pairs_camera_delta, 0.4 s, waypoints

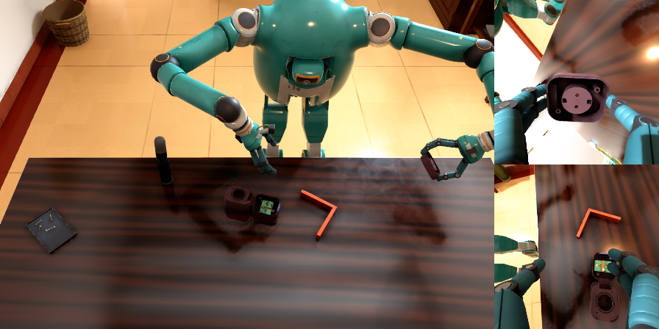R 75 -24 1294, 55 54 64, -12 81 -58, 94, tips 0 -56 146, 12 55 147, -12 55 147. L 597 -2 1332, -75 41 52, 50 86 4, 82, tips 0 50 146, 12 -49 147, -12 -49 147. Base. Camera 1935, 1 -64 -77

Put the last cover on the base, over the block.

R: position x=+56 y=-32 z=-5 rotation rx=-1.4 ry=+7.6 rz=-8.5 grip=+1 thumb thumb_x=+0 thumb_y=+0 thumb_z=+0 index index_x=+0 index_y=+0 index_z=+0 middle middle_x=+0 middle_y=+0 middle_z=+0 | L: position x=-111 y=-28 z=-11 rotation rx=+12.0 ry=-21.4 rz=+8.2 grip=-15 thumb thumb_x=+0 thumb_y=-7 thumb_z=+0 index index_x=+0 index_y=+6 index_z=+0 middle middle_x=+0 middle_y=+6 middle_z=+0 | base forward=+0 left=+0 turn_left=+0.0
